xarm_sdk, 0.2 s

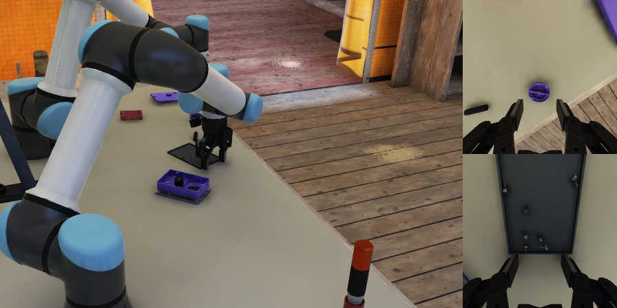R 543 126 21, 1 -1 -100, 92 39 0, 67. L 622 469 71, 0 0 -100, 64 76 0, 53. Camera -117 -1371 876, 39 80 -45, 91 -41 4
right.set_servo_cartesian([543.3, 126.4, 21.4, 179.9, 0.8, 112.8])
right.set_gripper_position(662)
left.set_servo_cartesian([621.7, 469.2, 71.3, -180.0, 0.3, 139.9])
left.set_gripper_position(531)

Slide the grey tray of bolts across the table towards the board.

right.set_servo_cartesian([523.4, 166.0, 22.0, 180.0, 0.0, 112.7])
right.set_gripper_position(659)
left.set_servo_cartesian([621.9, 469.1, 71.3, -179.9, 0.4, 139.8])
